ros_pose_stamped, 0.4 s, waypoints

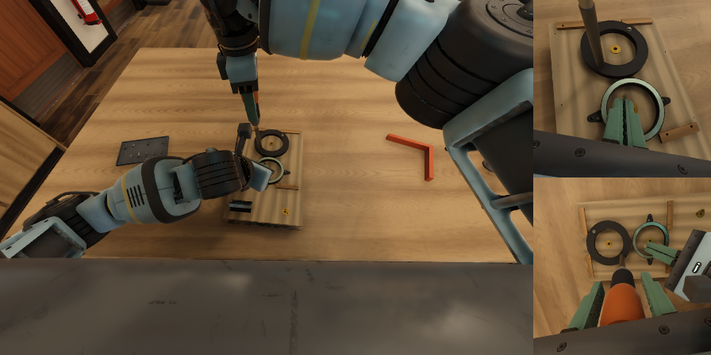R 555 37 191, 0 -10 -99, -100 -7 1, 50. L 484 16 49, 58 -33 -75, -50 -87 0, 2. Base. Camera 200 1 471, 51 1 -86, 1 -100 0
right_pose: {position: {x: 0.5553, y: 0.0373, z: 0.1909}, orientation: {x: 0.730, y: -0.682, z: 0.035, w: 0.037}}
right_gripper: {position: 0.0503}
left_pose: {position: {x: 0.4842, y: 0.0161, z: 0.0488}, orientation: {x: 0.904, y: -0.239, z: 0.344, w: 0.093}}
left_gripper: {position: 0.0018}
base: {forward: 0.0000, left: 0.0000, turn_left: 0.000}

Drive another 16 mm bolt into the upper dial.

right_pose: {position: {x: 0.5568, y: 0.0371, z: 0.1893}, orientation: {x: 0.730, y: -0.682, z: 0.032, w: 0.039}}
right_gripper: {position: 0.0002}
left_pose: {position: {x: 0.4849, y: 0.0189, z: 0.0334}, orientation: {x: 0.910, y: -0.238, z: 0.329, w: 0.085}}
left_gripper: {position: 0.0000}
base: {forward: 0.0000, left: 0.0001, turn_left: 0.000}
